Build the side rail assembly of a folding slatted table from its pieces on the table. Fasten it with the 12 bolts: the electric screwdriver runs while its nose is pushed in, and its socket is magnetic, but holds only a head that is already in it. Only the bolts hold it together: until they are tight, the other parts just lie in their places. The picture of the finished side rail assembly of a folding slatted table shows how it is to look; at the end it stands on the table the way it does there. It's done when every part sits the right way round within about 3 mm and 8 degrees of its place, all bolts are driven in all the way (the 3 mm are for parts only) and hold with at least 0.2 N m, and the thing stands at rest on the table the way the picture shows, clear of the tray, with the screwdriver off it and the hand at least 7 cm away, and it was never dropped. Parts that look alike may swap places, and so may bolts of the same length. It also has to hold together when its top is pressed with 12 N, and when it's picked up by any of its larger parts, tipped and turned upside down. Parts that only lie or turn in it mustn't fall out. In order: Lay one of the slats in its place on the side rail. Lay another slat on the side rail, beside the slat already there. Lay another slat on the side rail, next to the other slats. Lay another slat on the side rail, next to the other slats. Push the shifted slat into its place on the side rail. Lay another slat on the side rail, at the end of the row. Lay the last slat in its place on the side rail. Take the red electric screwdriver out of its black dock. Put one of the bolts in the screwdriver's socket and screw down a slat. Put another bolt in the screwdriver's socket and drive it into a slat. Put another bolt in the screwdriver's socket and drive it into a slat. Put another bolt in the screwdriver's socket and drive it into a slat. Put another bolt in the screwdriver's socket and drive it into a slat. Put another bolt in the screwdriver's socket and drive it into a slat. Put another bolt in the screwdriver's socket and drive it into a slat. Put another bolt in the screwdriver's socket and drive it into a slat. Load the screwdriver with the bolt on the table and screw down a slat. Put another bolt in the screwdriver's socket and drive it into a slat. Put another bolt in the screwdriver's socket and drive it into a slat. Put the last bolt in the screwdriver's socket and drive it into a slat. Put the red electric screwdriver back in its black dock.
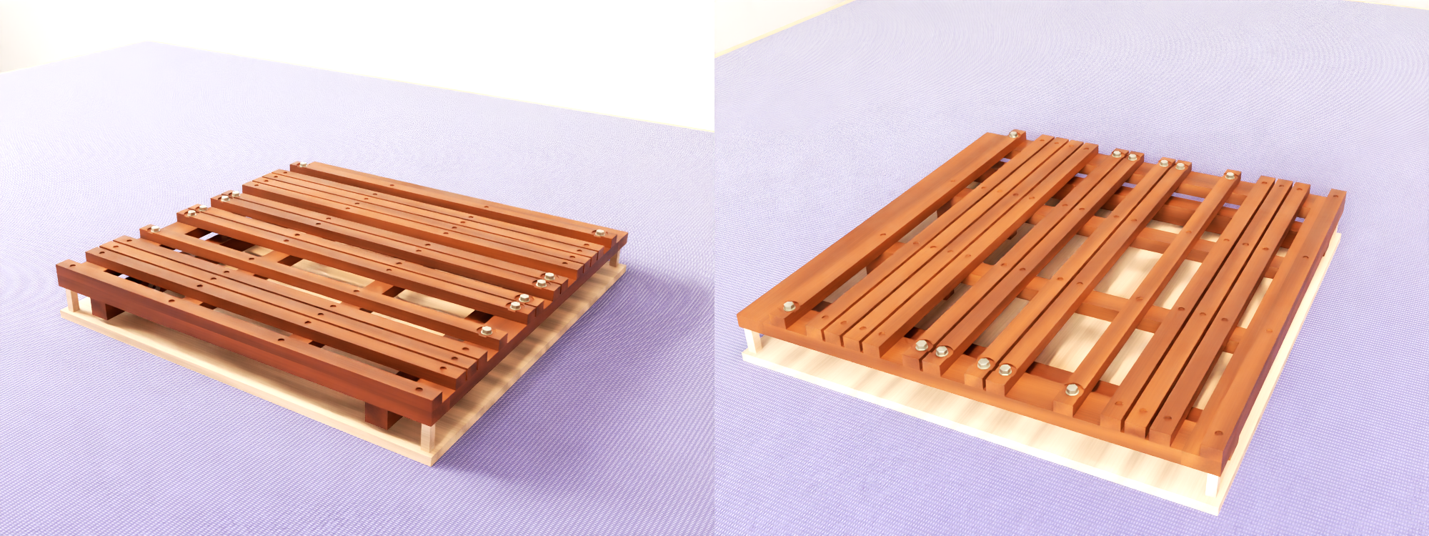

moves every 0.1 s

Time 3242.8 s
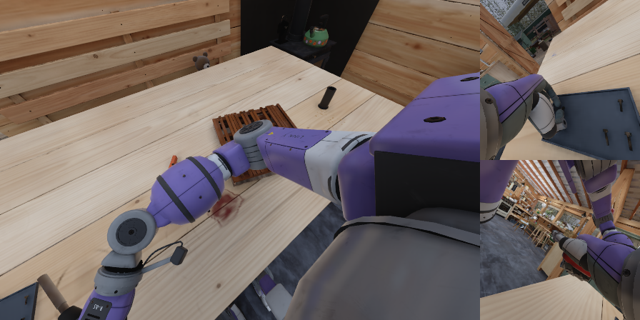C555 R450599215490581441483441421000t567594579i521535572m505535571r489533566e512573311 L357622221494600504587507452001t517465606i518442608m506457574r490460566e403530151 E462555

L500506500
L500505500
hold
L500504500t500501502
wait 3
Lt500502503
Li499499501
hold
Li500500501
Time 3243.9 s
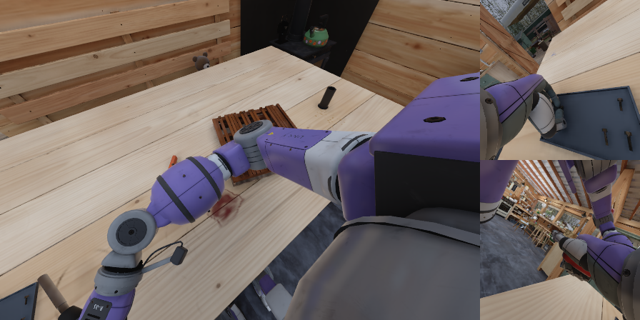C555 R450599215490580441483441421000t567594579i521535572m505535571r489533566e511573311 L357623221493600504587508452000t517464605i518442608m506457574r490460566e403531152 E462555

Lt501501501i500501500
L500504500499499500500t501498500i501503499m500500498r500500499
Lt501495498i501505497m500500497r500500497
L500504500500500500500i501505498m500500497
Lm500500497r500500497
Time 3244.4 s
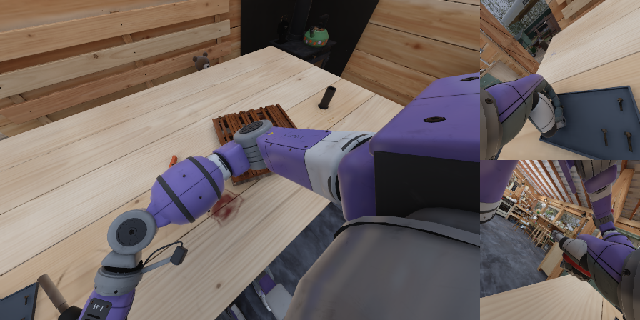C555 R450599215490580441483441421000t567594579i521535572m505535571r489533566e511573311 L357623221493600503588507452000t518460603i519446605m506457571r490460563e403531152 E462555

Lt500498500m500500497r500500497
Li500502500m500500497
Lt500498500i500503500m500500497r500500497
Lt500497500m500500497r500499497
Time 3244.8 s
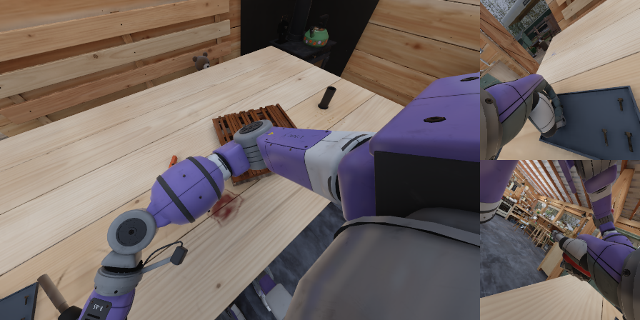C555 R450599215490580441483441421000t567594579i521535572m505535571r489533566e511573311 L357623221493600504588508452000t518460604i519446606m507457568r490460560e403531152 E462555

Lm500500497
Li501504499m500500497r500499498
Lr500499498
Lm500499498
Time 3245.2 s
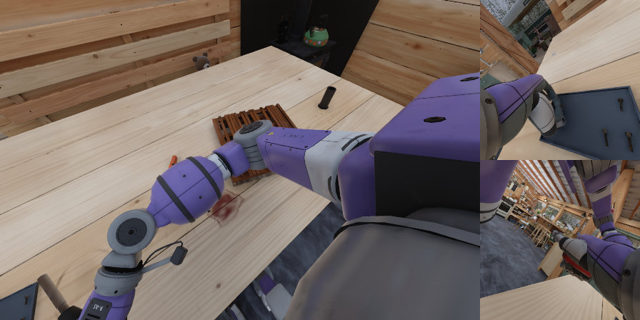C555 R450599215490580441483441421000t567594579i521535572m505535571r489533566e511573311 L357623221493600504588508452000t518460604i520446606m507457564r490458557e403531152 E462555

Lr500499499
Lm500499499r500499499
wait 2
L500502500t501496499
L500500500
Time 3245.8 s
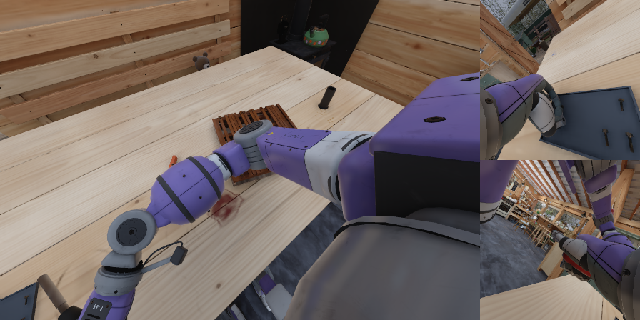C555 R450599215490580441483441421000t567594579i521535572m505535571r489533566e511573311 L357623221493600504588508452000t518460604i520446606m507455563r490457556e403531152 E462555

L500498500
L501495500i500504498
L501493500i500505497
L500492500i500505498
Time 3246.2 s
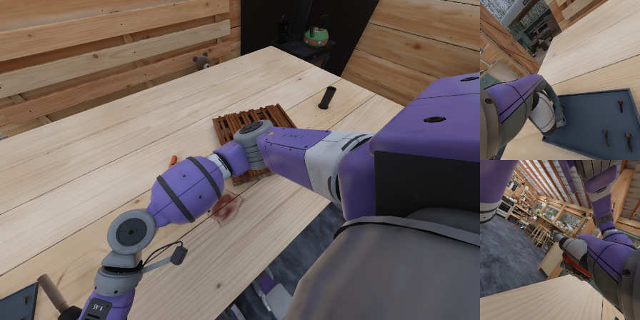C555 R450599215491580441483441421000t567594579i521535572m505535571r489533566e512573311 L357621221493600503588507452000t518459605i519446607m507455563r490457556e403530151 E462555

Lt500496498i501505497
L500498500
hold
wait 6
E503500
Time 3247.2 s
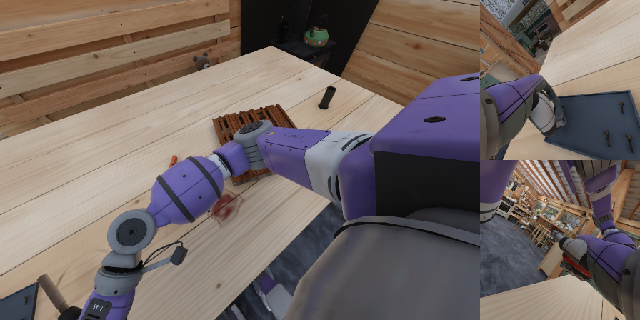C555 R450599215490580441483441421000t567594579i521535572m505535571r489533566e512573311 L357620221493600503588507452000t518459605i519447607m507455563r490457556e404530151 E462555

E519497
E546493
E580487
E611483
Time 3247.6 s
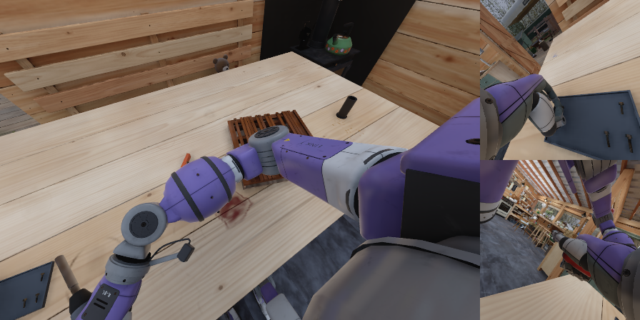C554 R446600221485580443476441423000t567594579i521535572m505535571r489533566e516573310 L354620236494600504582507444000t518459605i519447607m507455563r490457556e393530161 E471554

R500500500501500500500 E635479
E650477
E653476
E646477
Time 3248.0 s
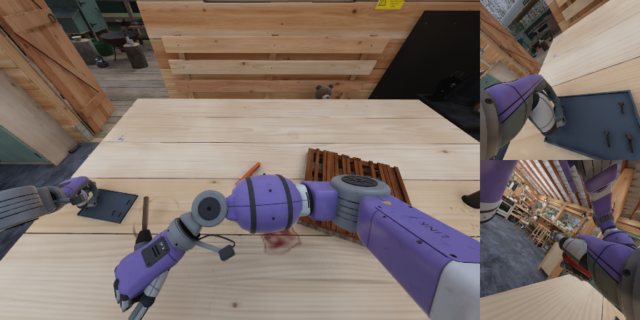C549 R450601249456581460438441449000t567594579i521535572m505535571r489533566e557575286 L380622312497600507539507408000t518459605i519447607m507455563r490457556e373532228 E500549

E628480
E600484
Li501505497 E566490
hold
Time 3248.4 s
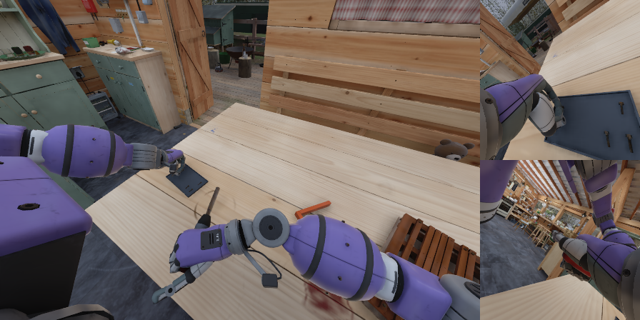C544 R470603270442581488420441487000t567594579i521535572m505535571r489533566e581576248 L441624359501600507487507401000t518459605i519447607m507455563r490457556e393533290 E533544

hold
hold
hold
hold
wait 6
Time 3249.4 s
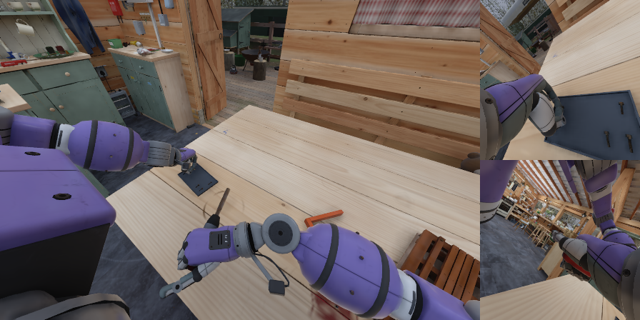C543 R471603273441581493419441494000t567594579i521535572m505535571r489533566e580576242 L451623365501600507479507403000t518459605i519447607m507455563r490457556e396533300 E536544

L500498500
L500491500
L500483500
L502477498500502501500
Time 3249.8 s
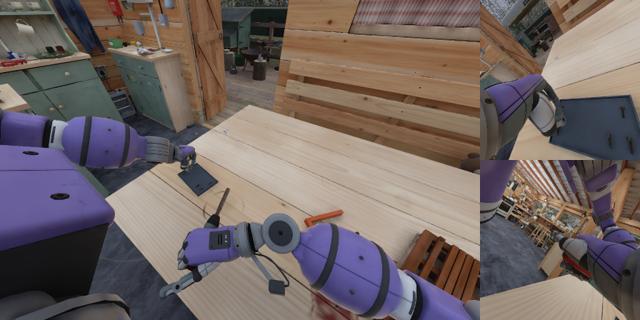C543 R471603273441581493419441494000t567594579i521535572m505535571r489533566e580576242 L451619365501600507478507403000t518459605i519447607m507455563r490457556e395532299 E536544

L505475497500504501500
L509477495499508502500
L514482493499513503500
L516487491499515503500
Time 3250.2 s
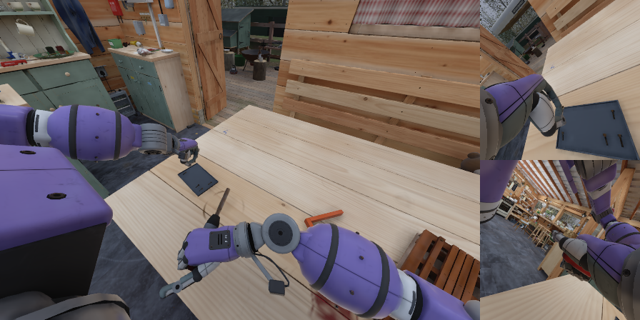C543 R471603273441581493419441494000t567594579i521535572m505535571r489533566e580576242 L454611363499600507467506406000t518459605i519447607m507455563r490457556e393528297 E536544

L517490491499516503500
L516491491499515503500
L516492491498515503500
R501499500 L515492492498515503500
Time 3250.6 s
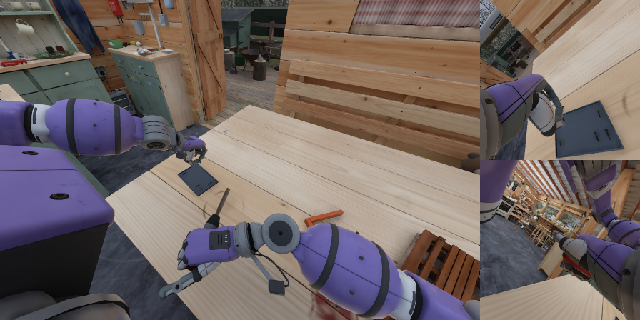C543 R471603273441581493419441494000t567594579i521535572m505535571r489533566e580576242 L462606358495600505445501417000t518459605i519447607m507455563r490457556e394528297 E536544

L515492492498515503500
L515492491498515503500
L516492491498515503500
L516492492498514502500
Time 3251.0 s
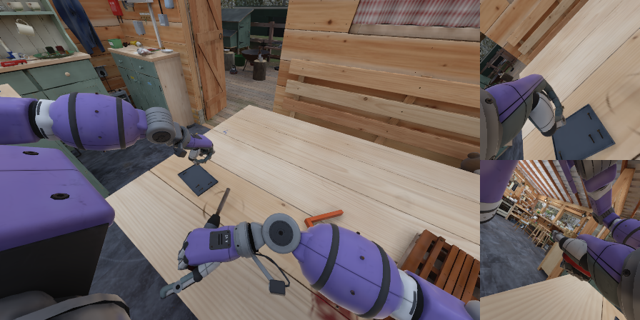C543 R471603273441581493419441494000t567594579i521535572m505535571r489533566e580576242 L468603355491600504428496431000t518459605i519447607m507455563r490457556e395529298 E536544

L517492492498515502500
L517492492498515503500
L517492492498516503500
L517492491497516503500
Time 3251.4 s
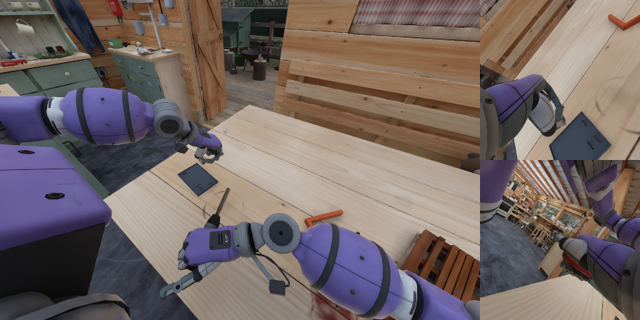C543 R471603273441581493419441494000t567594579i521535572m505535571r489533566e580576242 L475600351488599503415491449000t518459605i519447607m507455563r490457556e397531301 E536544

L517491490497516503500
L518489489497517503500
L519489489496518503500t500496498
L521489489495519503500
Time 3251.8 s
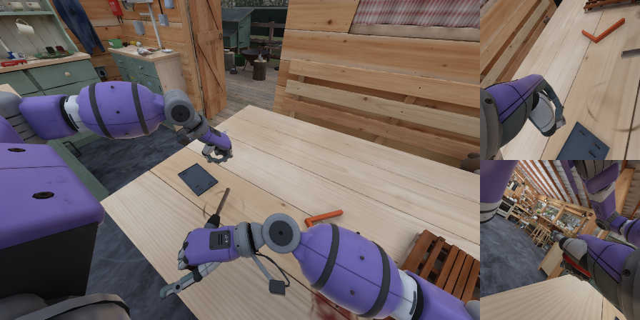C543 R471603273441581493419441494000t567594579i521535572m505535571r489533566e580576242 L483595346484599501405485473000t518459605i519447607m507455563r490457556e401535306 E536544

L523489489495520503500e520510518
L524488488495521504500i501506496
L525487488495522504500
L526487487494523504500
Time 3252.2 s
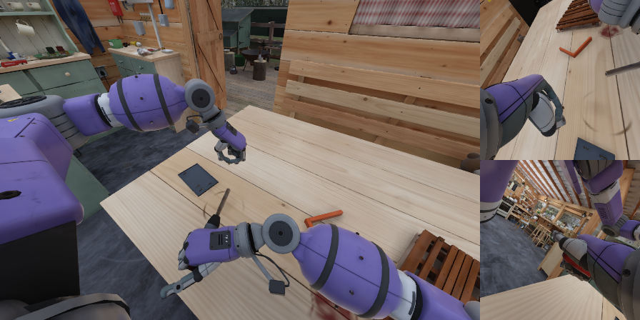C543 R471603274441581493419441494000t567594579i521535572m505535571r489533566e580576241 L493591341479598500402479505000t518459605i519447607m507455563r490457556e411540314 E536544

L524488488494522503500
L520489489495518503500
L514492492496512502500e520501512
L508496496498507501500
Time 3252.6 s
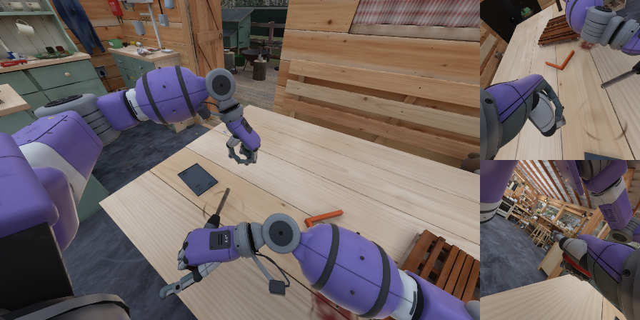C543 R471603273441581493419441494000t567594579i521535572m505535571r489533566e580576242 L500586337475597499407477529000t518459605i519447607m507455563r490457556e422542321 E536544

hold
L500499500
hold
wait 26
Lt499496499
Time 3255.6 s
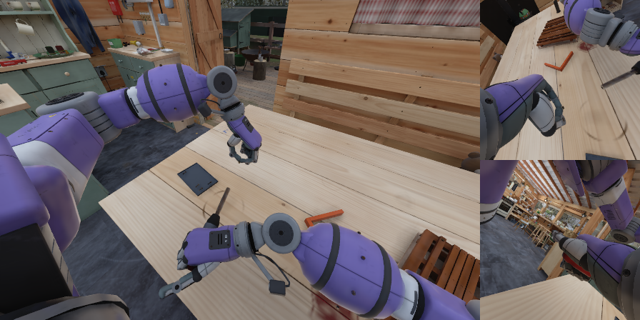C543 R471602273441581493419441494000t567594579i521535572m505535571r489533566e580576242 L501585337475597499407477530000t518459605i519447607m507455563r490457556e423541321 E536544

hold
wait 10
Lt500496498
hold
hold
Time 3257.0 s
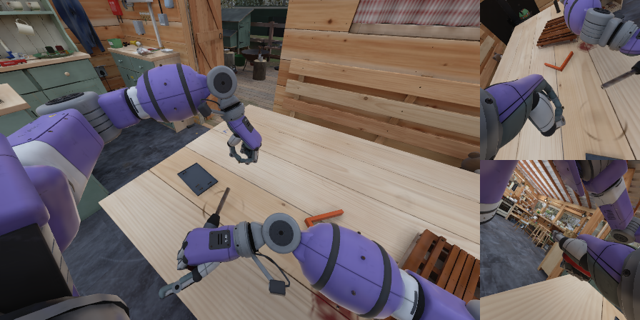C543 R471602273441581493419441494000t567594579i521535572m505535571r489533566e580576242 L501585337475597499407477530000t517459606i519447607m507455563r490457556e423541321 E536544

hold
hold
hold
hold
hold
hold
hold
hold
hold
hold
hold
Lt501496498
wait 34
R501499503500500498500
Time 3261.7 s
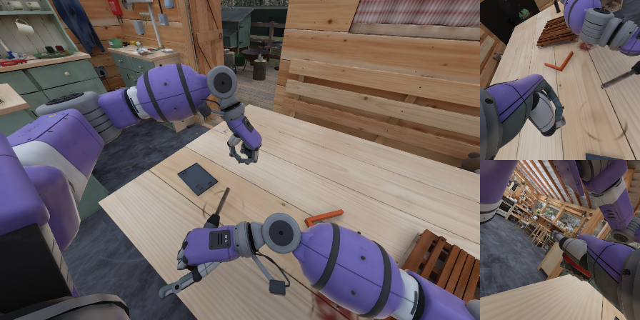C543 R471602273441581493419441494000t567594579i521535572m505535571r489533566e580576242 L501585337475597499407477530000t517459605i519447607m507455563r490457556e423541321 E536544

R503499510499501494500
R507499518497503489500
R510499528495504483500
R512499532494504480500
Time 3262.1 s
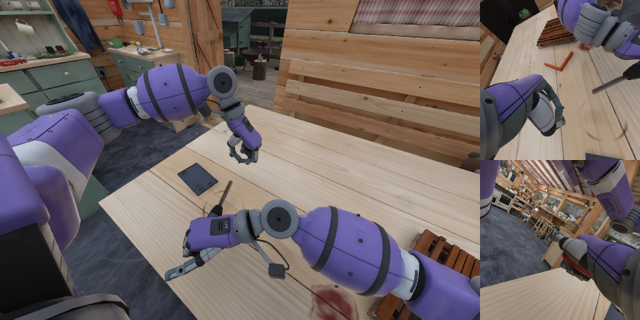C543 R474602280453588490412453499000t567594579i521535572m505535571r489533566e580567249 L501585337475597499407477530000t517459605i519447607m507455563r490457556e423541321 E536544

R513499532494505481500
R512499527496504485500
R509498520
R505498512
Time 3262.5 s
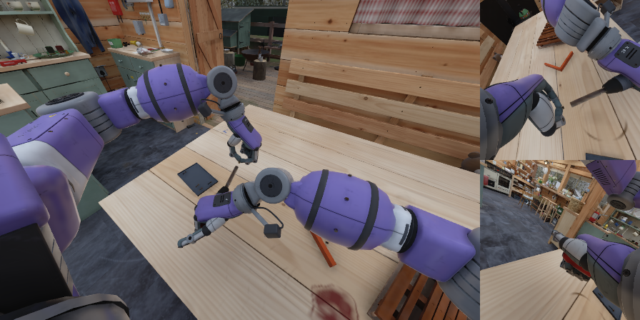C543 R480602291472595486404472506000t567594579i521535572m505535571r489533566e576556258 L500585337475597499407477530000t517459605i519447607m507455563r490457556e423541321 E536544

hold
hold
hold
hold
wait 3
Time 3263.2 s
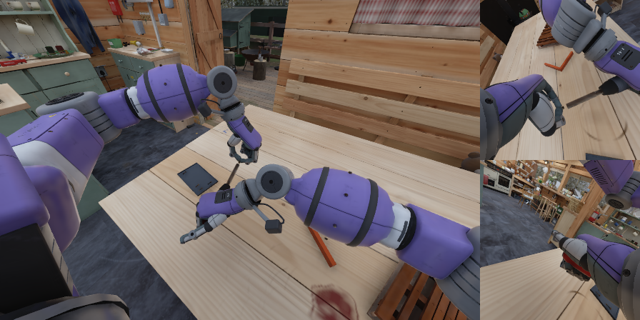C543 R480602293471595486404472506000t567594579i521535572m505535571r489533566e576556258 L500585337475597499407477530000t517459605i519447607m507455563r490457556e423541321 E536544

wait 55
L500500499
L499501497
L498501496
hold
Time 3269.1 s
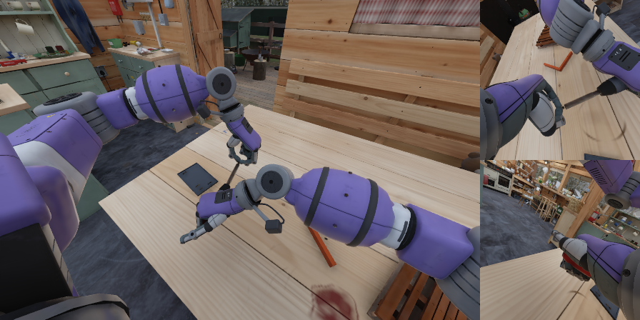C543 R480602293471595486404472506000t567594579i521535572m505535571r489533566e576556258 L500585336475597499407477530000t517459605i519447607m507455563r490457556e422541321 E536544

L499500499
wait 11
Lt501496499
hold
hold
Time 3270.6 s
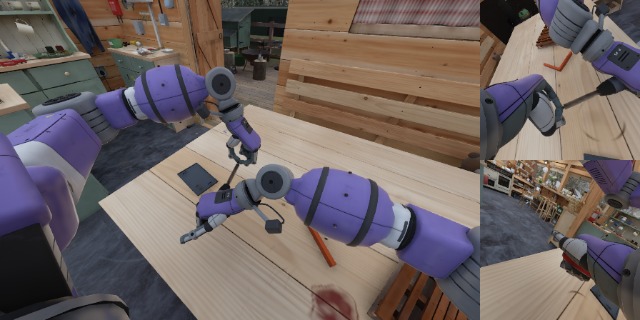C543 R480602293471595486404472506000t567594579i521535572m505535571r489533566e576556258 L500585336475597499407477530000t517459606i519447607m507455563r490457556e422541321 E536544

hold
L500501499
L499501497
hold
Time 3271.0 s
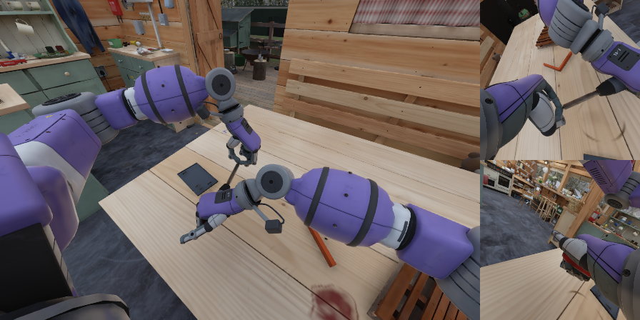C543 R480602293471595486404472506000t567594579i521535572m505535571r489533566e576556258 L500586336475597499407477530000t517459606i519447607m507455563r490457556e422541321 E536544

hold
hold
hold
Lt501496498
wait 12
L499500499
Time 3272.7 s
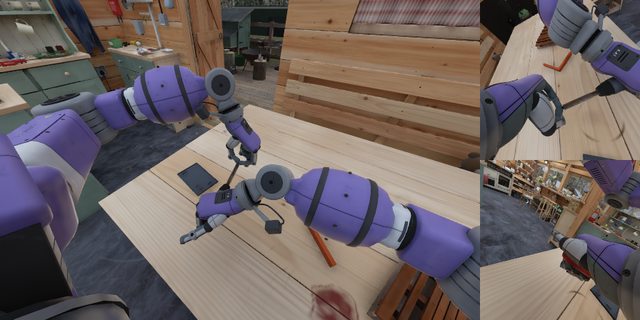C543 R480602293472595486404472506000t567594579i521535572m505535571r489533566e576556258 L500586335475597499407477530000t517459606i519447607m507455563r490457556e422541321 E536544

L499500498
hold
L500500498
hold
hold
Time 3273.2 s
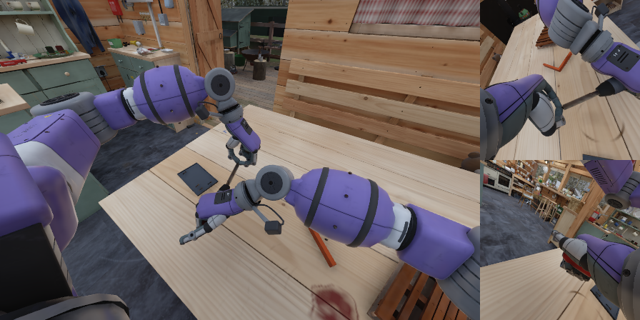C543 R480602292472595487404472506000t567594579i521535572m505535571r489533566e576555258 L500585335475597499407477530000t517459606i519447607m507455563r490457556e421541320 E536544

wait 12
L500501501
L501501503
hold
hold
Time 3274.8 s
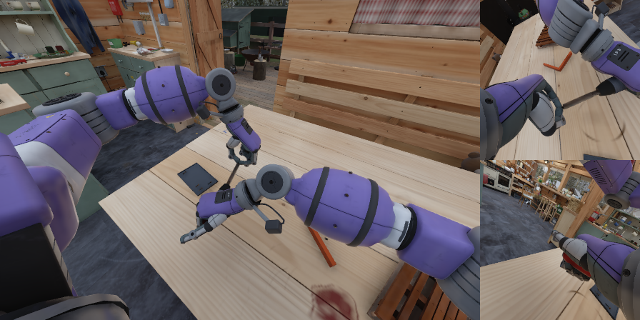C543 R480602293472595487404472506000t567594579i521535572m505535571r489533566e576555258 L500586336475597499407477530000t518459606i519447607m507455563r490457556e422541321 E536544

L500499500
hold
hold
hold
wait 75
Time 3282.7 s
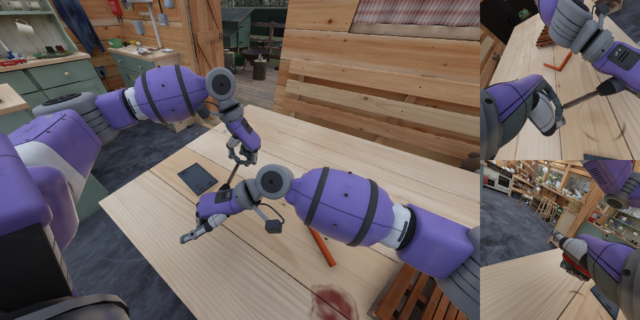C543 R480602293471595486404472506000t567594579i521535572m505535571r489533566e576556258 L500585336475597499407477530000t518459606i519447607m507455563r490457556e422541321 E536544

L500500501497503502500
L501500502494506503500
L502500502493508504500
L502500503492508504500
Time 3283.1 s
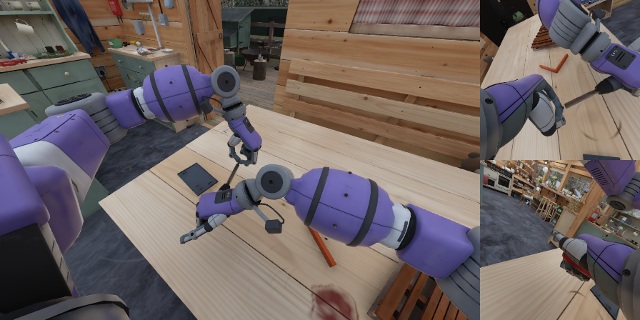C543 R480602293471595486404472506000t567594579i521535572m505535571r489533566e576556258 L500585336473596495410476536000t518459606i519447607m507455563r490457556e426542323 E536544

L501500503492508504500
L501500502493507504500
L501500501496505503500
L501500501498502501500
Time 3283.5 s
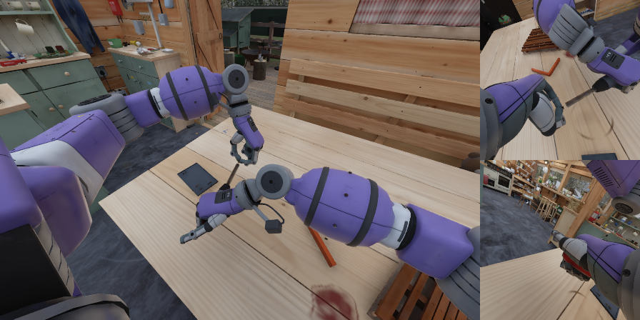C543 R480602293471595486404472506000t567594579i521535572m505535571r489533566e576556258 L500585337466593488416476549000t518459606i519447607m507455563r490457556e433543325 E536544

hold
hold
hold
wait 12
L499500498
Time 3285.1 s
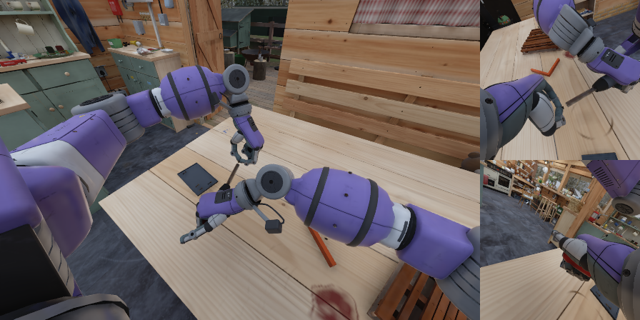C543 R480602293471595486404472506000t567594579i521535572m505535571r489533566e576556258 L500585337466593487416476549000t518459606i519447607m507455563r490457556e433544325 E536544

L498500496
hold
hold
hold
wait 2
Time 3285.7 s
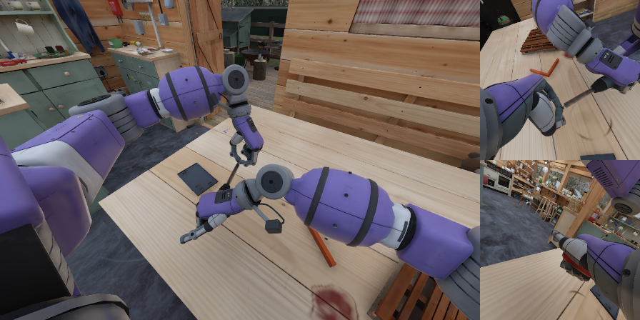C543 R480602293471595486404472506000t567594579i521535572m505535571r489533566e576556258 L500585336466593487416476549000t518459606i519447607m507455563r490457556e432544325 E536544

Li501505496
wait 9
Lt501498499i501503498
Lt499500500i500501500
Lt500501500i500499500
Lt500502500i500498500
